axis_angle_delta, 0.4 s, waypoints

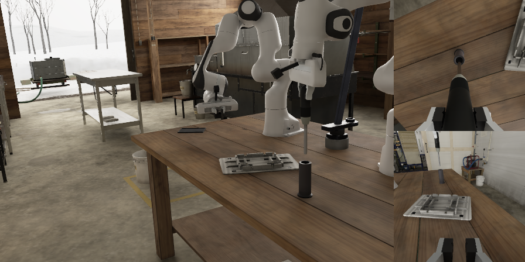R 408 -342 175, 33 94 -13, 94 -33 -1, 14. L 480 322 334, 5 -2 -100, -35 -94 0, 32. Camera 1281 1202 523, -42 -87 -24, -89 45 -6

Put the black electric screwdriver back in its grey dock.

right rotation: -0.45 0.65 -0.61 0.1
left position: -0.3 -0.1 -8.5; rotation: -0.10 -0.97 0.22 1.4; gripper: 0.0
